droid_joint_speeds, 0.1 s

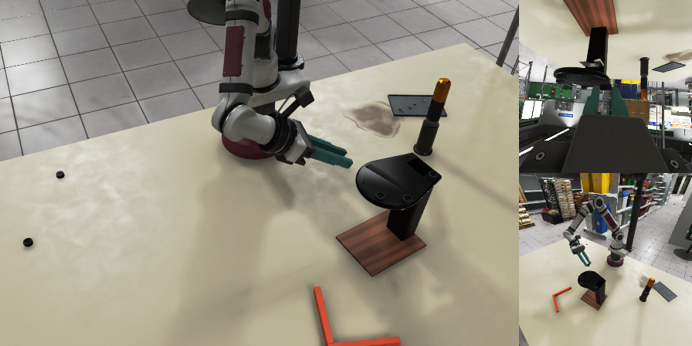R joints 30 28 108 24 96 12, 364 9 229, 14 84 -53, -99 16 0, 18. Camera 937 -445 871, -65 32 -69, 42 91 2

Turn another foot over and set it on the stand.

[-0.39, -0.01, 0.18, 0.46, -0.12, 0.04, 0.83]
